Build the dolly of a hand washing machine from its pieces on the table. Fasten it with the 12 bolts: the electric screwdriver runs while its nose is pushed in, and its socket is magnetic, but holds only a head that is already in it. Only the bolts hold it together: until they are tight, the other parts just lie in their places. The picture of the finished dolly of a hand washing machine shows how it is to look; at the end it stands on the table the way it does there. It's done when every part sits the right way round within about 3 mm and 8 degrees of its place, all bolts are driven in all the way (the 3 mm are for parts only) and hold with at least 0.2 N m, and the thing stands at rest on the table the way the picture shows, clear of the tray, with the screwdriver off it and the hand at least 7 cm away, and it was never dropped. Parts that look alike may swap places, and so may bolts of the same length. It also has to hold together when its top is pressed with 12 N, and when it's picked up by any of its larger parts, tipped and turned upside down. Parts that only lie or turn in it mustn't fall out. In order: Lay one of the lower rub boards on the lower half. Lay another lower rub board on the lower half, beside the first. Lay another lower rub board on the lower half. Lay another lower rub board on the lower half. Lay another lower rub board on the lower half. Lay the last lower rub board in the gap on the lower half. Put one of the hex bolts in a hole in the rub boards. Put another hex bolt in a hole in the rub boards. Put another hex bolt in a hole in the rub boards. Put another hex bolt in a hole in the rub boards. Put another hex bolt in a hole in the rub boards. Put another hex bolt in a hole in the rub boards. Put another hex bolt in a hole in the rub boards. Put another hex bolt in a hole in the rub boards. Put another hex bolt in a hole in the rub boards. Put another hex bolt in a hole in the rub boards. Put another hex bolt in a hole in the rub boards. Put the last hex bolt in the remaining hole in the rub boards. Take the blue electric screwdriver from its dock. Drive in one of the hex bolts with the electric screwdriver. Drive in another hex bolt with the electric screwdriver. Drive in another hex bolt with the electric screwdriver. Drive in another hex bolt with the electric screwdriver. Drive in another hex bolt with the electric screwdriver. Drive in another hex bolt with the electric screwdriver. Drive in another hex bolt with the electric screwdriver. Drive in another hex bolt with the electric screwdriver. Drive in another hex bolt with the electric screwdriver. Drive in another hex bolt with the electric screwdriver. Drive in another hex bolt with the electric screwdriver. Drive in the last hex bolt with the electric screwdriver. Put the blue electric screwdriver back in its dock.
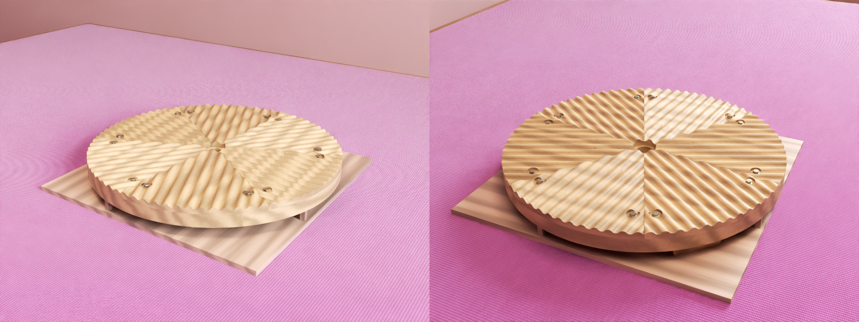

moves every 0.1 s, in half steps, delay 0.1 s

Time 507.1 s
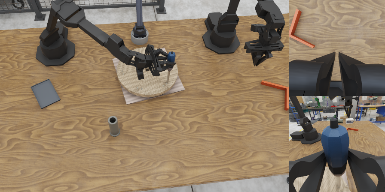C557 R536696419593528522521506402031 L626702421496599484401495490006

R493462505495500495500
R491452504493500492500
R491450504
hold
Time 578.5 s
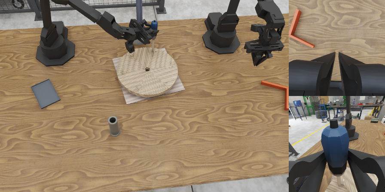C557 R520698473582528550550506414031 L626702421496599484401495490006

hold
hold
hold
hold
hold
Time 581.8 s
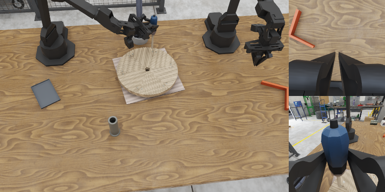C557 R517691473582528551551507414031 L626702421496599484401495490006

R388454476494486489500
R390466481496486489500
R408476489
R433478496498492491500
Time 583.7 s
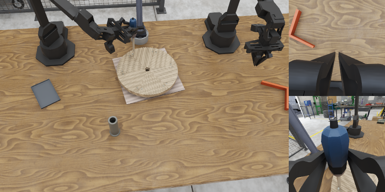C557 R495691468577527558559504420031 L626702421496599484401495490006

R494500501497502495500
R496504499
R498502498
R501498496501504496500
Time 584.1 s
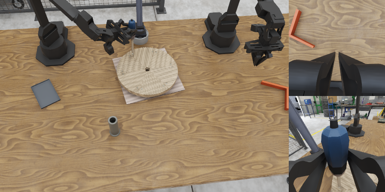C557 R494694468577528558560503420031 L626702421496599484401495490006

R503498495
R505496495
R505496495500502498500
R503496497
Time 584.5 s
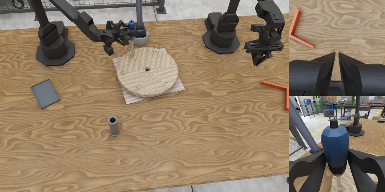C557 R494695468577528557559503419031 L626702421496599484401495490006

R503496497
R500498498
R500498498
R500498498498502498500
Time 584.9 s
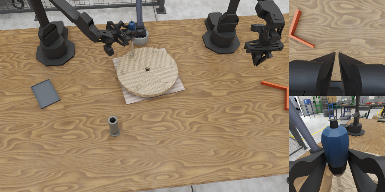C557 R494696468577528557559504419031 L626702421496599484401495490006

hold
hold
hold
hold
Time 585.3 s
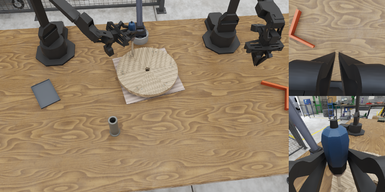C557 R494696468577528557559504419031 L626702421496599484401495490006

hold
hold
hold
hold
hold
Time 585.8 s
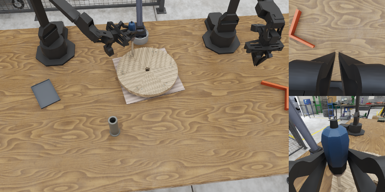C557 R494696468577528557559504419031 L626702421496599484401495490006

R501492496500500498500
R499496496
R499502494
R499508494502500500500
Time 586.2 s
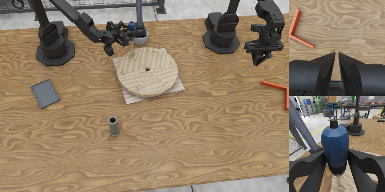C557 R494696468577528557559504419031 L626702421496599484401495490006

R497516493500502502500
R497518495
R497520497497500503500
R497520497
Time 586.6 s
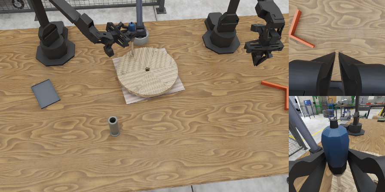C557 R494697468577527557559504419031 L626702421496599484401495490006

R497520497497500505500
hold
hold
hold
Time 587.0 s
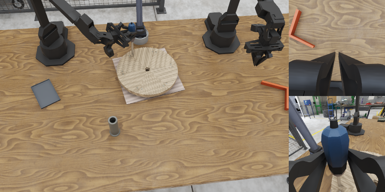C557 R494697468577527557559504419031 L626702421496599484401495490006

hold
hold
R497520495
hold
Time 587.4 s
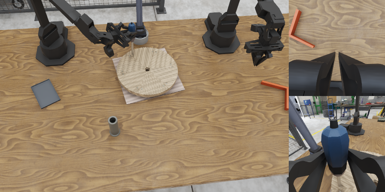C557 R494697468577528557559504419031 L626702421496599484401495490006

hold
R497520495
hold
hold
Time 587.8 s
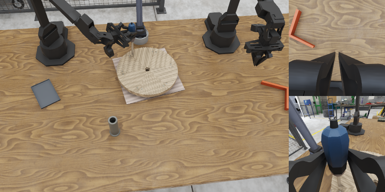C557 R494698468577528557559504419031 L626702421496599484401495490006

hold
R497520495
hold
hold
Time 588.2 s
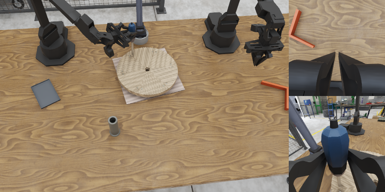C557 R494698468577528557559504419031 L626702421496599484401495490006

hold
hold
R495520495
hold
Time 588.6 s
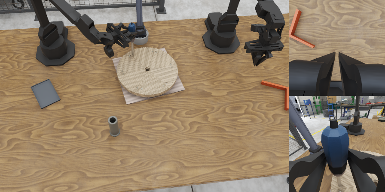C557 R494698468577528557559504419031 L626702421496599484401495490006

R495520495
hold
R495520495
hold
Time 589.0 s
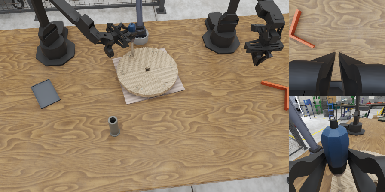C557 R494698468577528557559504419031 L626702421496599484401495490006

hold
R495520495
hold
hold
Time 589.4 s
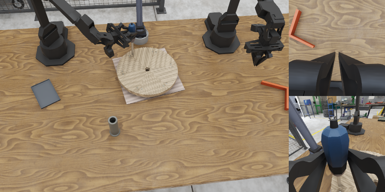C557 R494698468577528557559504419031 L626702421496599484401495490006

R495520495
hold
R495520495
hold
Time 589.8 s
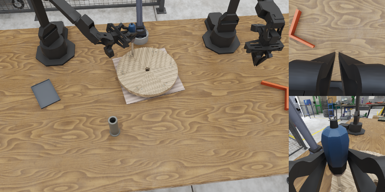C557 R494698468577528557559504419031 L626702421496599484401495490006

R495520495
hold
R495520495
hold
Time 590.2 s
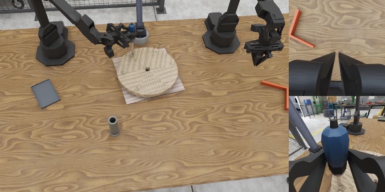C557 R494698468577528557559504419031 L626702421496599484401495490006

hold
hold
hold
hold
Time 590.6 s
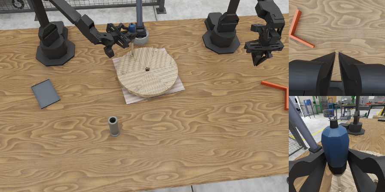C557 R494698468577528557559504419031 L626702421496599484401495490006

hold
hold
hold
R497512497495500503500
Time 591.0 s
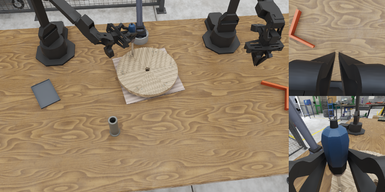C557 R494698468577528557559504419031 L626702421496599484401495490006

R496502499496500501500
R496492499494500499500
R496482499495500495500
R498474500
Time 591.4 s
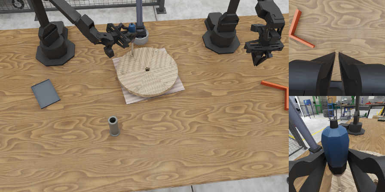C557 R494698468577528557558504419031 L626702421496599484401495490006

R500470498497500493500
R500464498
R500460498500500492500
R500454498
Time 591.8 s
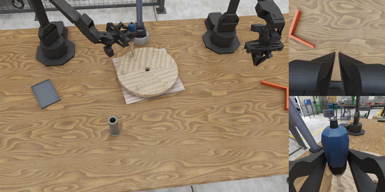C557 R494697468577528557559503419031 L626702421496599484401495490006

R501448496
R501440496
R500434498
R500436500
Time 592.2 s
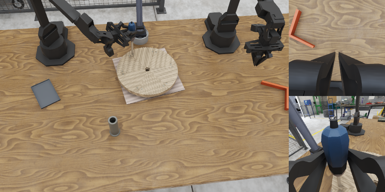C557 R494696468577527558559505419031 L626702421496599484401495490006

R500440500
hold
hold
hold
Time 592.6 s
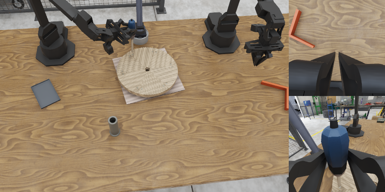C557 R494692468577527558559505419031 L626702421496599484401495490006

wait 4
R495460497498502491500
R490460490
R485460485497506493500
R482462480497506493500
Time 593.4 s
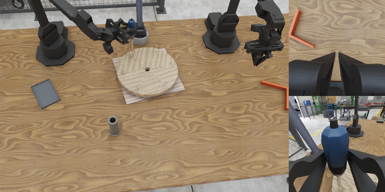C557 R493691467577527557558505419031 L626702421496599484401495490006

R485464485
R488468489
R492470498499502494500
hold
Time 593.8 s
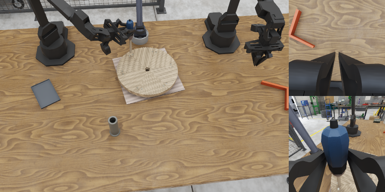C557 R491690464579528555556505417031 L626702421496599484401495490006

hold
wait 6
R498476502
R500484500
R500494500499502496500
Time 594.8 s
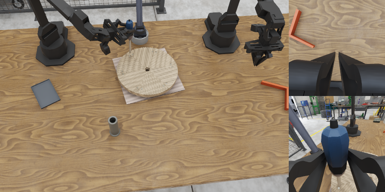C557 R491690464579528555556505417031 L626702421496599484401495490006

R498502500
R498508500
R498508500499502496500
R498506498
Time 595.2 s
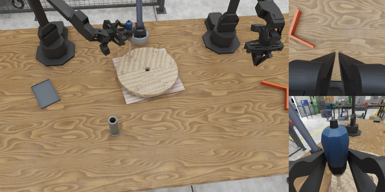C557 R490692465579528555556504417031 L626702421496599484401495490006

R501502496
hold
R503496495
R503494497
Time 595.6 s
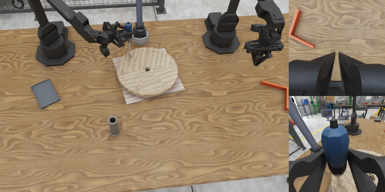C557 R490695465579528555556504417031 L626702421496599484401495490006

R503496497
R503498497
R503498495
R503498495498502498500
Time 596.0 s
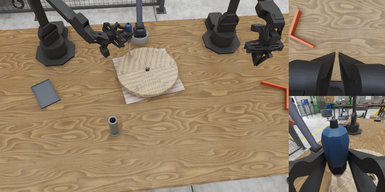C557 R490696465579528555556504417031 L626702421496599484401495490006

R503496497
R503498497
hold
hold
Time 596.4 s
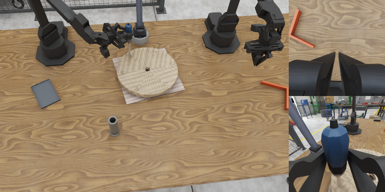C557 R490696464579528554556504417031 L626702421496599484401495490006

hold
hold
hold
hold
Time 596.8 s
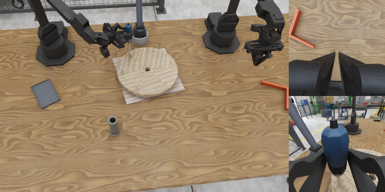C557 R490696464579528554556504417031 L626702421496599484401495490006

hold
R500496498
R498486500499502496500
R496480501
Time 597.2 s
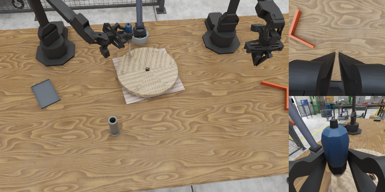C557 R490696464579528554556504417031 L626702421496599484401495490006

R494480501
R494482499
R502486492
R504488489
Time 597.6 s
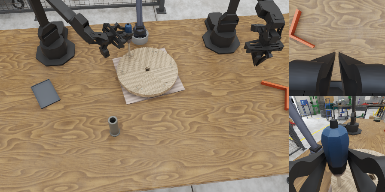C557 R490696464579528554555504417031 L626702421496599484401495490006

R506486493
R504484499
R502482502501502496500
R499482506
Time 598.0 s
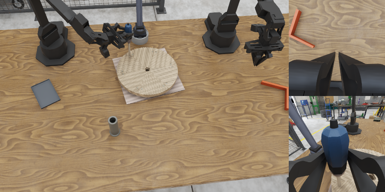C557 R490696464579528554555504417031 L626702421496599484401495490006

R495482505501500496500
R491482504
R491482502
R491482502
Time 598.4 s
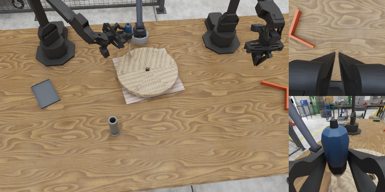C557 R490696464580527554555504417031 L626702421496599484401495490006

R492482500500500498500
hold
hold
hold
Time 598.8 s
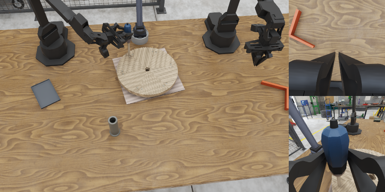C557 R489696464579527554555504417031 L626702421496599484401495490006

hold
hold
R498484502
R504486499
